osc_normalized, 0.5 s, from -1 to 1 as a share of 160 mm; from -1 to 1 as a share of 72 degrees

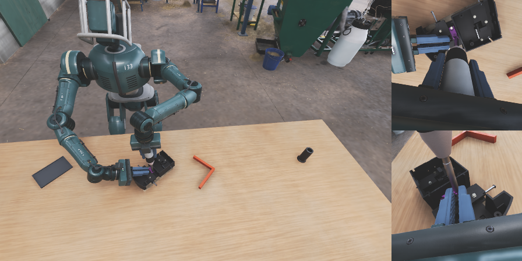R 554 114 62, -15 91 -37, 99 16 0, 8. L 543 144 177, 0 0 -100, 1 100 0, 37. Base. Camera 1007 230 863, -64 15 -75, 16 99 6

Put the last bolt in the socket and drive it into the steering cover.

[0.000, 0.000, 0.000, 0.000, 0.000, 0.000, 0.84, 0.000, 0.000, -0.005, 0.000, 0.000, 0.000, 1.00, 0.000, 0.000, 0.000]
